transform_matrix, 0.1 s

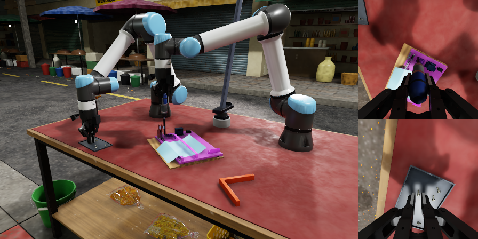R 621 -381 30, 0 0 -100, -96 -29 0, 12. L 370 -131 209, -1 0 -100, -100 6 1, 29. Camera 1262 600 482, -77 -55 -31, -58 81 0
right matrix: 0.289 -0.957 0.003 0.621 -0.957 -0.289 0.003 -0.381 -0.002 -0.003 -1.000 0.030; gripper: 0.012
left matrix: -0.061 -0.998 -0.006 0.370 -0.998 0.061 -0.002 -0.131 0.002 0.006 -1.000 0.209; gripper: 0.029

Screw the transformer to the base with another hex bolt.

right matrix: 0.289 -0.957 0.002 0.621 -0.957 -0.289 0.003 -0.381 -0.002 -0.003 -1.000 0.030
left matrix: -0.061 -0.998 -0.004 0.370 -0.998 0.061 -0.008 -0.131 0.008 0.004 -1.000 0.206; gripper: 0.000
